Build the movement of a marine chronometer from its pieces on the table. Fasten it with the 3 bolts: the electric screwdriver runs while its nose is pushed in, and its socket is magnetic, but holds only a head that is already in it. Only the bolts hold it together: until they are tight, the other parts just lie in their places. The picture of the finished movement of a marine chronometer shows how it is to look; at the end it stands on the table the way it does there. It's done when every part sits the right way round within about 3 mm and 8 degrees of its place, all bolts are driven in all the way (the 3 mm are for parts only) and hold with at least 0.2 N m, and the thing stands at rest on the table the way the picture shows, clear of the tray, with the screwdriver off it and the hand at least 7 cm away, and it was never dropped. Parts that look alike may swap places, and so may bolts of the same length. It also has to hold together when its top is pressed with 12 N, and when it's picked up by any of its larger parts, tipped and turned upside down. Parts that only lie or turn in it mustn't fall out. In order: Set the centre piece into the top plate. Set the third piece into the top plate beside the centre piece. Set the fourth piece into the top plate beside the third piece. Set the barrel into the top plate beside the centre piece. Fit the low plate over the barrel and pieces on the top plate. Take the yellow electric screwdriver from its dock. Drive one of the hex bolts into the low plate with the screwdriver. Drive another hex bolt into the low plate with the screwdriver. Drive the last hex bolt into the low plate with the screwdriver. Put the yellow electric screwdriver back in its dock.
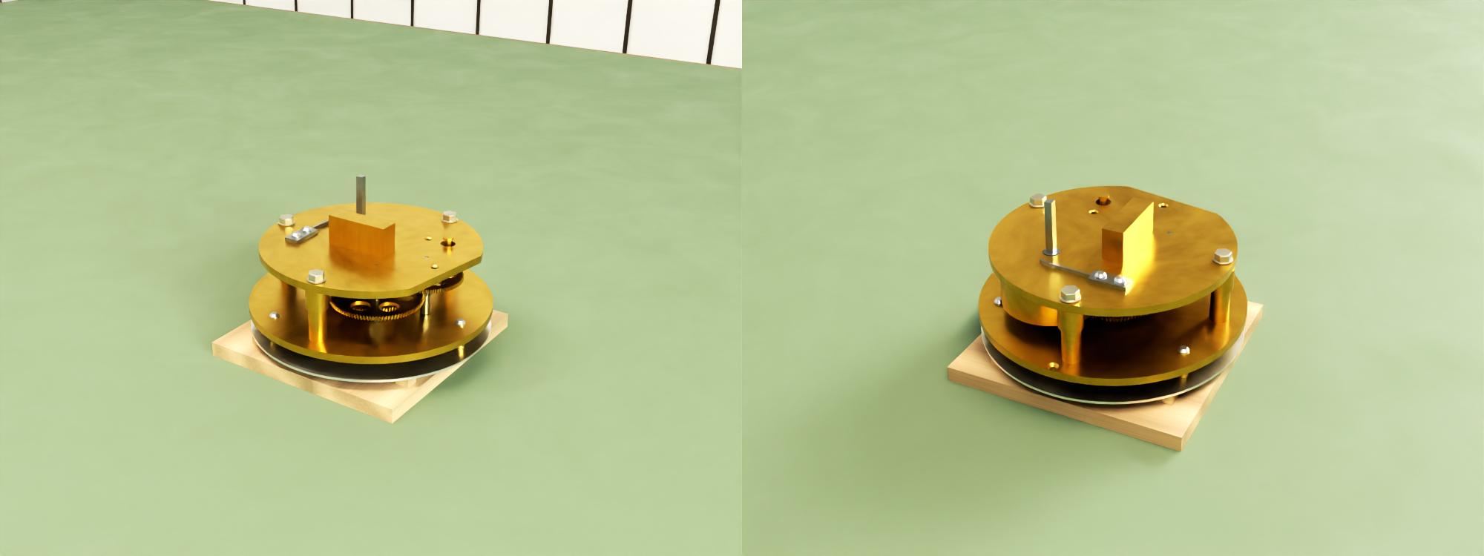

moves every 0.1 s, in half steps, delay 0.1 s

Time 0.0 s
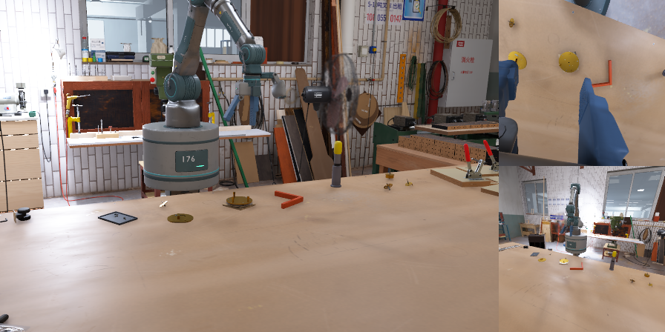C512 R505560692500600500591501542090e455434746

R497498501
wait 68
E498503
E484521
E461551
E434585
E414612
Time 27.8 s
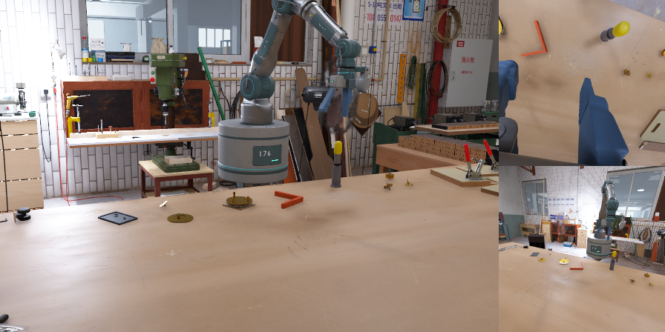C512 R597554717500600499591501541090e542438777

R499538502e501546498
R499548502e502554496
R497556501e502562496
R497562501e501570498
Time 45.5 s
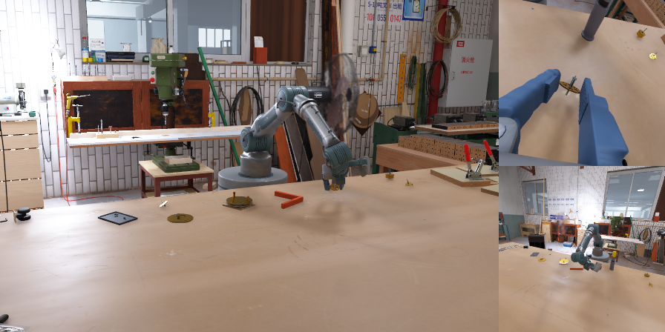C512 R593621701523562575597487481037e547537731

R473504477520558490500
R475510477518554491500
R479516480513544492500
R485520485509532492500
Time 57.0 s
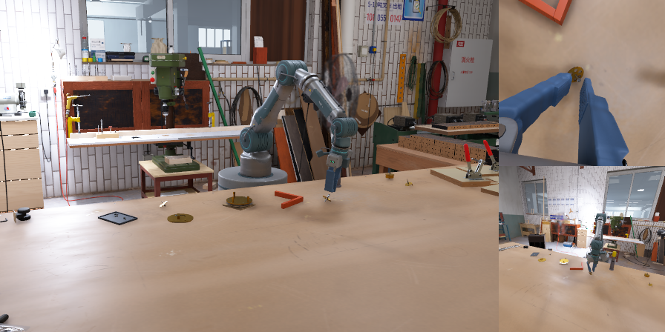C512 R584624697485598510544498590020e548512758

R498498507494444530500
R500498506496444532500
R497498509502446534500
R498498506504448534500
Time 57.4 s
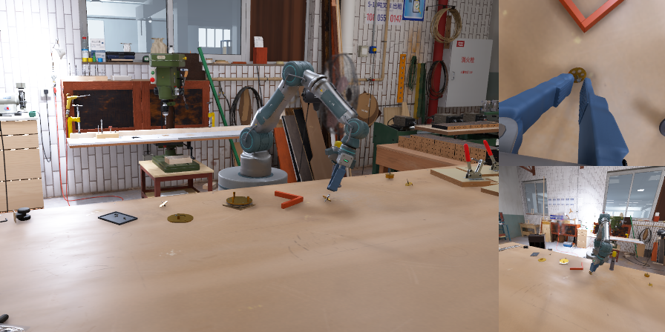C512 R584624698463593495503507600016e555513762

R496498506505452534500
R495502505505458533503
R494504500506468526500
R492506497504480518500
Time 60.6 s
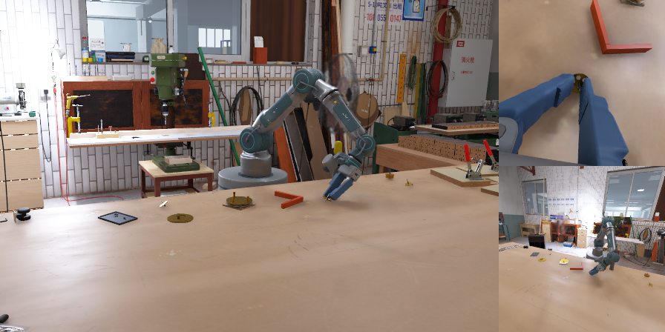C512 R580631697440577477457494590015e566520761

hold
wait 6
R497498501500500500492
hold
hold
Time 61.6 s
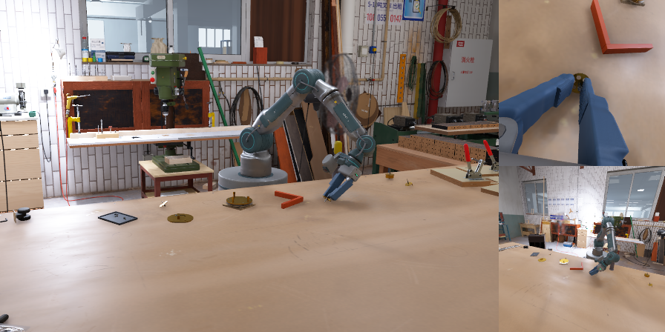C512 R580631697440577477457494590015e566520761

R497496501501500498497
hold
hold
hold
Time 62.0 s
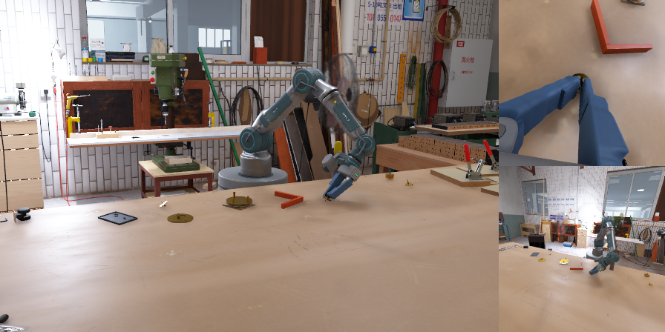C512 R580631697441577477457493590006e565520761

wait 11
R497496501
R497492501
R493484500498502499500
R487476499498504496500
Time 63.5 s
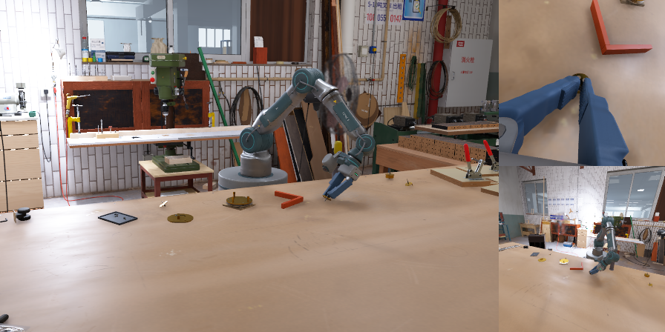C512 R580630697441577477457494590006e565520761

R471470495494512490500
R453466490491520484500
R432464485489528477500
R417466483487534472500
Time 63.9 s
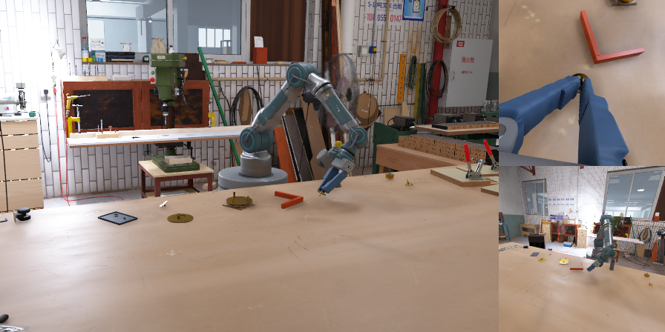C512 R573624695445581479467502594006e559514762

R407470483486542469500
R403476484487546467500
R401480485490548467500
R399484483490548468500
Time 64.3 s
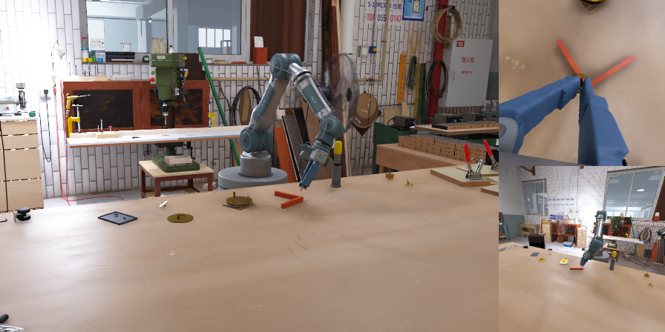C512 R553619691460591486500515599006e541505765

R398486481491550469500
R398488480495550470500
R399486478498550471500
R401486479501552473500
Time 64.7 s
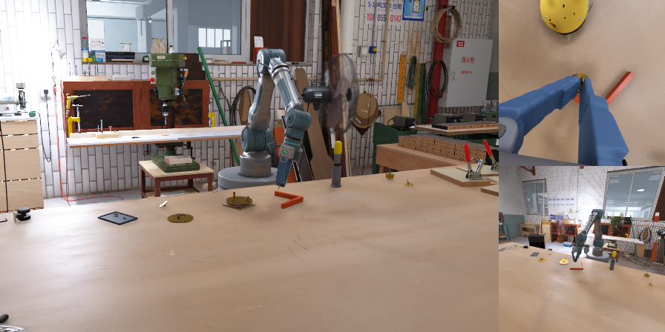C512 R531617687478597493539515591006e526500767

R397488479502552474500
R397492480503552476500
R405500482505550478500
R418508485509544480500
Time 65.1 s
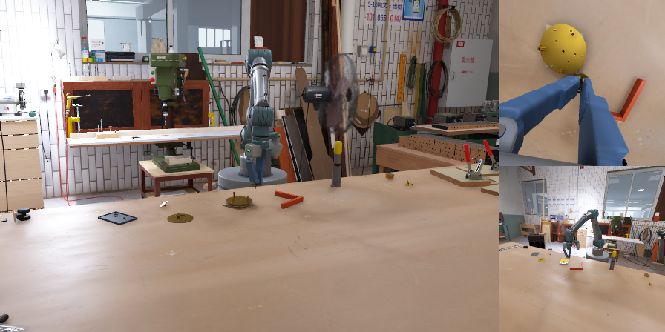C512 R509615682497600500573502569006e513501764

R435518489507534485500
R455524493504524491500
R474524499502514497500
R489522503501508498500
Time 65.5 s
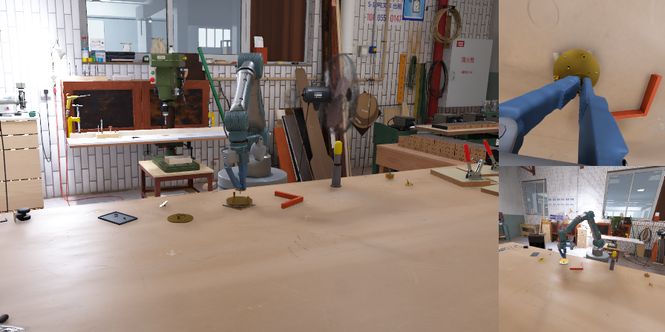C512 R497620680508600505586490550006e504505757

R499516502
R501510503
R501504503
hold
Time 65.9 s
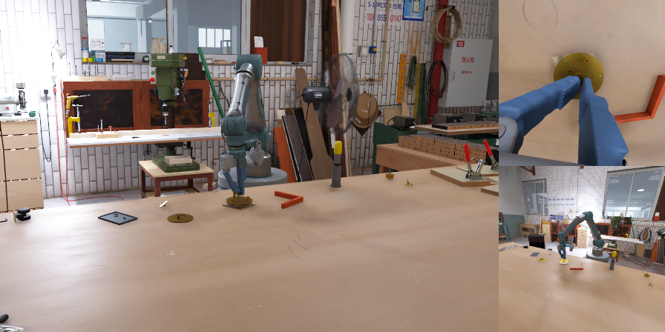C512 R496623680509599505587490548006e503506755

hold
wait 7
E487505
E460514
E426526
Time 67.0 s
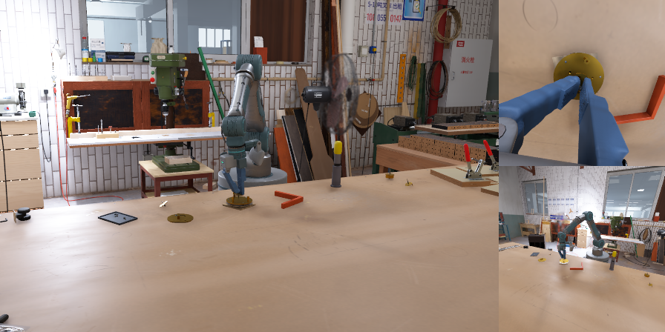C512 R496623680509599505587490548006e503506755

E395537
E375544
E371546
E384541
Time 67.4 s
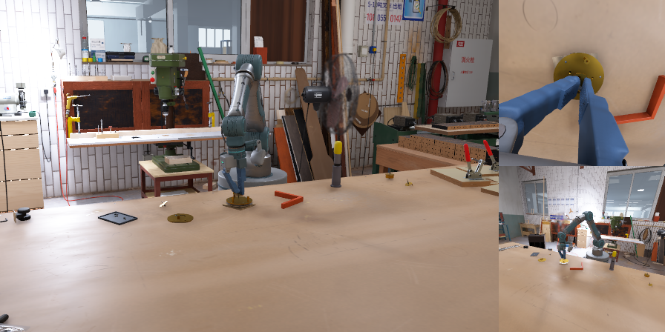C512 R496623680509599505587490548006e503506755

E413531
E449518
hold
hold
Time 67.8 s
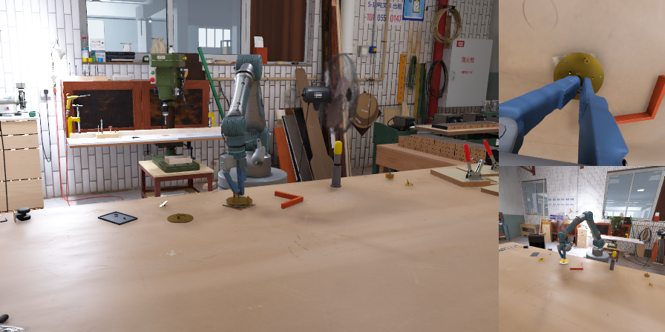C512 R496623680509599505587490548006e503506755

hold
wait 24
R502498501
R504502502500496500500
R505504504501494498500
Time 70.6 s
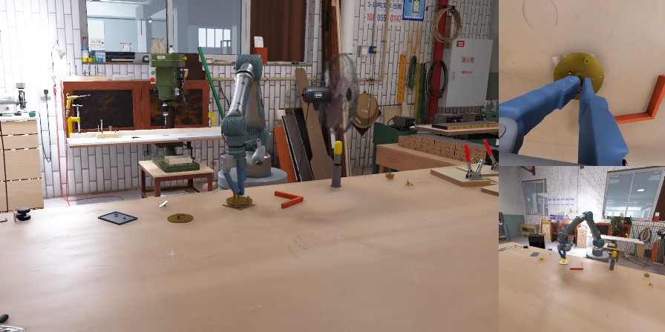C512 R496623680509599505587490548006e503507754

R505504504
hold
R501500503
hold
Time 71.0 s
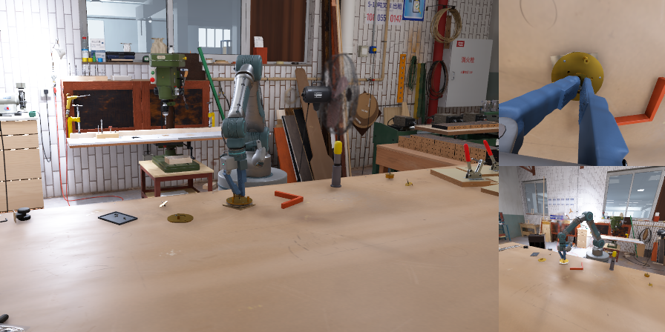C512 R496625680510599506586489550006e503507754

R499500502
hold
hold
hold
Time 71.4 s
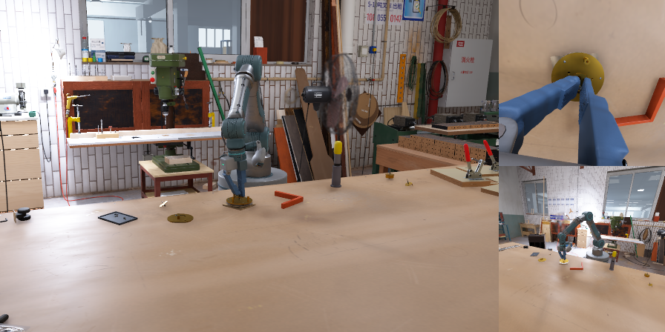C512 R496625680510599506586489550006e503507753

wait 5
R502498501
hold
hold
R501498503
R501500503
R503502504
R503504504
hold
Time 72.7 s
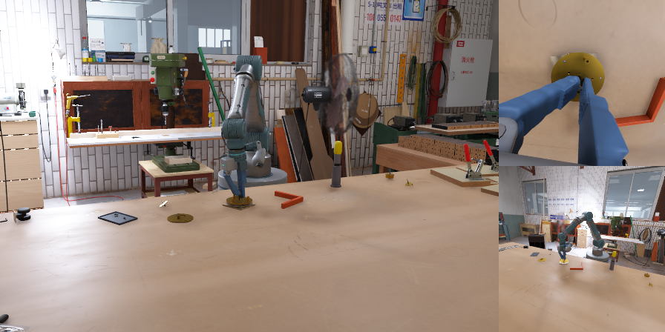C512 R497626680510599506586489550006e503507753

R501500503
hold
hold
hold
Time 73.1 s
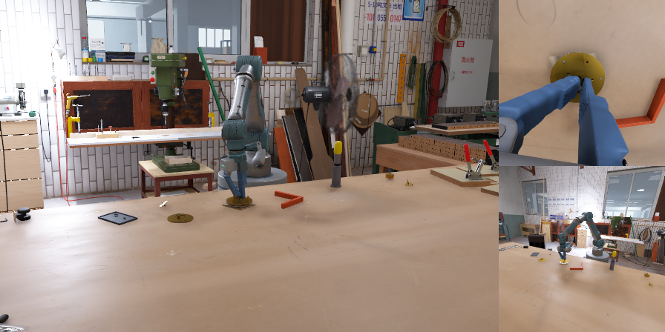C512 R497627680510599506586489550006e503508753

R501498503
hold
hold
R502498501
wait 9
R501498503
R501500503
hold
R501500503
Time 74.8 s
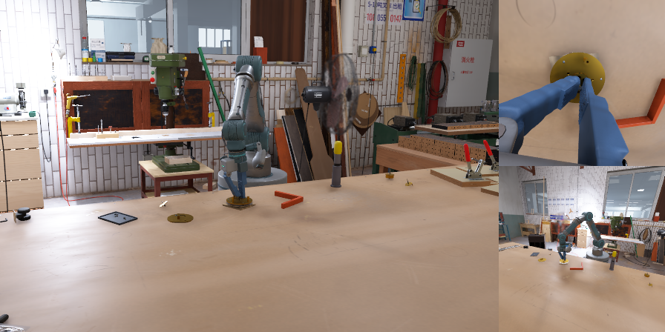C512 R497627680509599506586489550006e503508753

R501502503
R501502503
R499502502
R499502502
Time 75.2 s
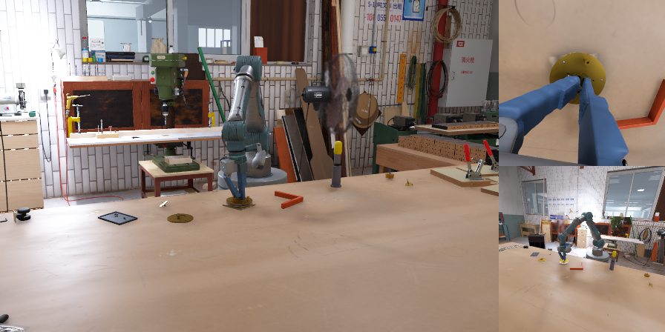C512 R497628680510599506586489550006e503508752

R499502502
hold
hold
hold
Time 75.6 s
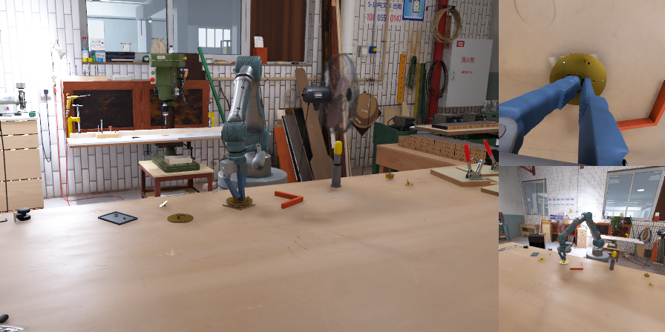C512 R496628680510599506586489550006e503508752

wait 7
R501498503500500500508
hold
hold
hold
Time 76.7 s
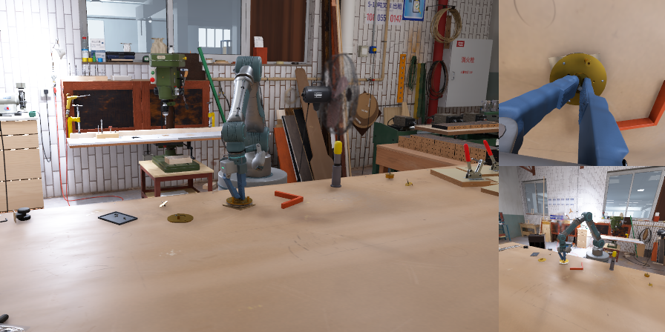C512 R496628680510599506586489550015e503508752

hold
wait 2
R504496502
R506496505
R505496504
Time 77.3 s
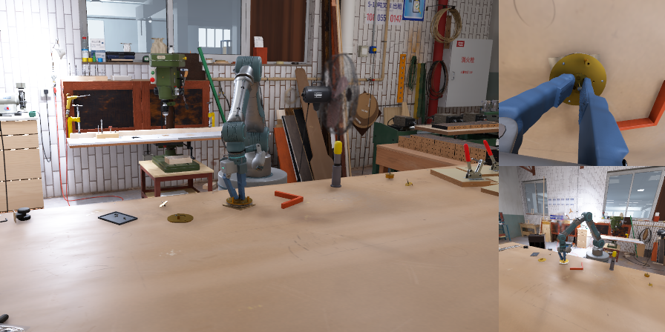C512 R496628680510599506586489550014e503508752

R503496504
hold
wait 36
R499494502
R500488500
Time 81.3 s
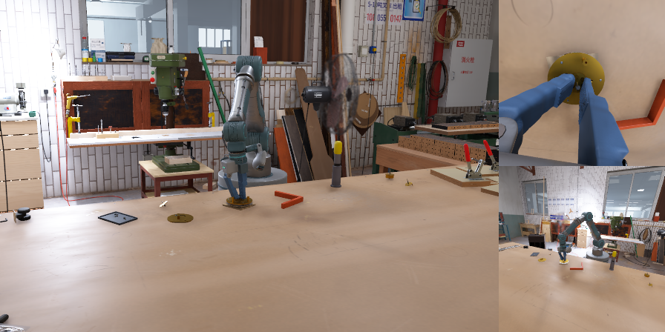C512 R497628680510599506586489550014e503508752

R498478499
R497466501
R495456502500498500500
R491448500
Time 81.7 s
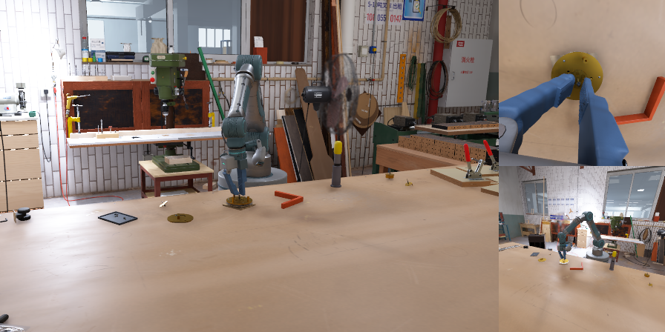C512 R496623680510599506586489550014e503507754

R479448497500492500500
R462452495497486501504
R442464495497476501500
R423476494496468503508
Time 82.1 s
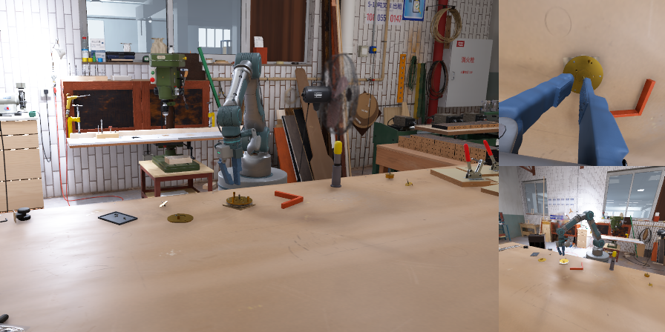C512 R490613679509599505581490557018e502505757

R407490493496462502500
R398498494493458502508
R392502493495456503500
R394504494496456504508
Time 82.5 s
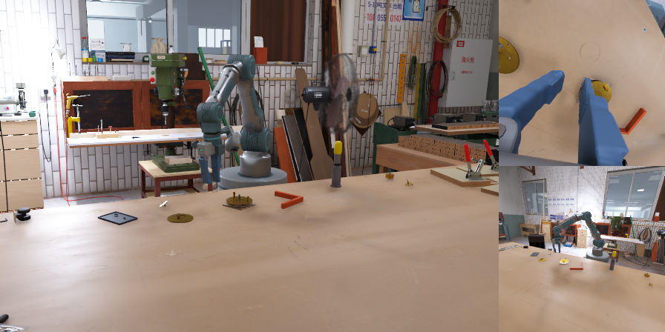C512 R470611677507600504561493579031e495507756

R395508494495456504500
R395508494493456504506
R394512494494456506500
R391518495496456506500
